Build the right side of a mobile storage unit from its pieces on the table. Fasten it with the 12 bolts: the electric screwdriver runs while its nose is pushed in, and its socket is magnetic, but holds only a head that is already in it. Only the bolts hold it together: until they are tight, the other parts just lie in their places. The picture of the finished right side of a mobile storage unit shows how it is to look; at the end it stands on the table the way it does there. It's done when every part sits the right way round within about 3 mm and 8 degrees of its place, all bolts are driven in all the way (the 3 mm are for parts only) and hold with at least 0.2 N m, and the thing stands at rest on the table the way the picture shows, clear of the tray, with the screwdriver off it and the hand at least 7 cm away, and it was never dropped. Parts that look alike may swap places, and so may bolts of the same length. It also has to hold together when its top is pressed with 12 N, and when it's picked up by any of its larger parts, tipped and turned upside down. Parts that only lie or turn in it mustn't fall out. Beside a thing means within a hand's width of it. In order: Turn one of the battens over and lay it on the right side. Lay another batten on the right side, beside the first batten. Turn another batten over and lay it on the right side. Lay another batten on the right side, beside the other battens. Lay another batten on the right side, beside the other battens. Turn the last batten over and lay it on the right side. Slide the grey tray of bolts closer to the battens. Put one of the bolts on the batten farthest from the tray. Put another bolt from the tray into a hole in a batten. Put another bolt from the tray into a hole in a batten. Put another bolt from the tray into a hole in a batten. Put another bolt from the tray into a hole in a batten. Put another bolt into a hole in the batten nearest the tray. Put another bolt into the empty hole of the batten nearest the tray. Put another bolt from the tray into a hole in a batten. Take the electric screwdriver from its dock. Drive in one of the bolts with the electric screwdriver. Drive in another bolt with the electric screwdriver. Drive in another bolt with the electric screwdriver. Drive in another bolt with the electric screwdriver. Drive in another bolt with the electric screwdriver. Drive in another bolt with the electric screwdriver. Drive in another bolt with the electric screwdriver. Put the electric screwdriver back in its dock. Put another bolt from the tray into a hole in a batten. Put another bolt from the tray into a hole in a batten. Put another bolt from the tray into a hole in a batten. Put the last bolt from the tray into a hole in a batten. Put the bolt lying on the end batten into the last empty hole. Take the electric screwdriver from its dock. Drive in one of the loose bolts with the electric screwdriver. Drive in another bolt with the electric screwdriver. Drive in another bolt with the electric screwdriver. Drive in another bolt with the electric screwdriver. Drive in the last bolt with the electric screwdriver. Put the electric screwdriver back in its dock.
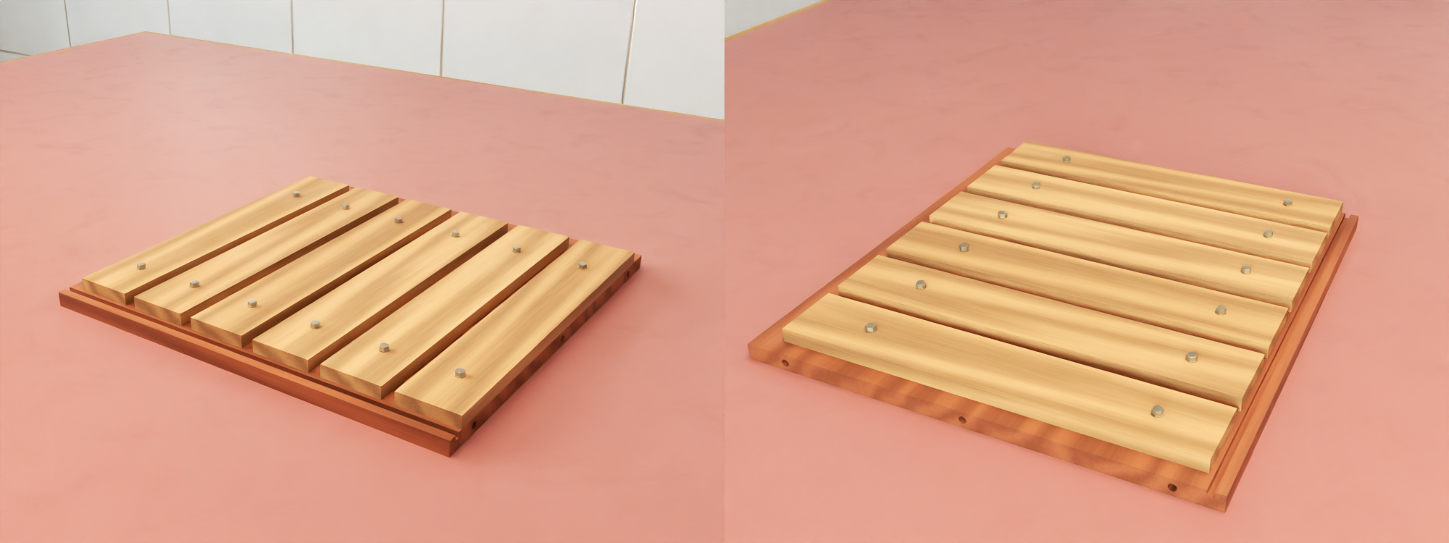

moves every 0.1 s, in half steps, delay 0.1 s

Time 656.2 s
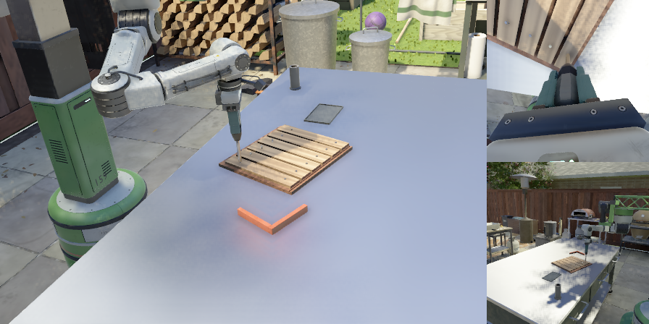C530 R477671585500600500493500400031e407617541

R500508500
hold
hold
hold
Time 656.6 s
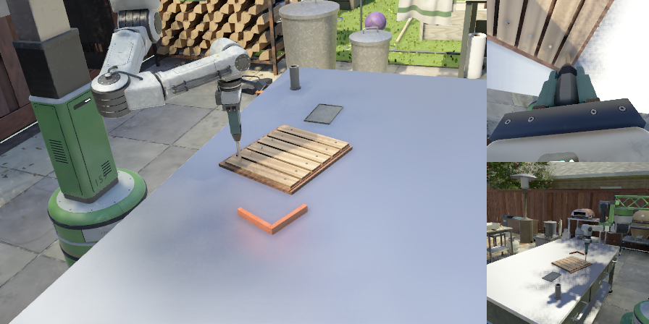C530 R477671585500600500493500400031e407617541

R500508500
hold
hold
hold
